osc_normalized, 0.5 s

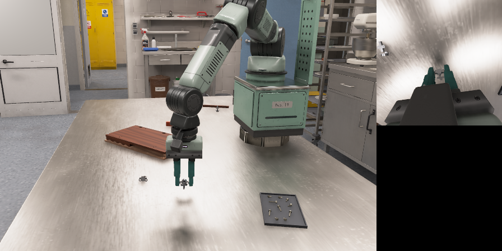R 388 392 35, 0 1 -100, -98 18 0, 26. Camera 513 1210 443, -16 -94 -29, -99 16 0

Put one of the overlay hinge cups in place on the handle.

[-0.241, -0.163, -0.003, -0.006, 0.002, 0.532, 0.56]
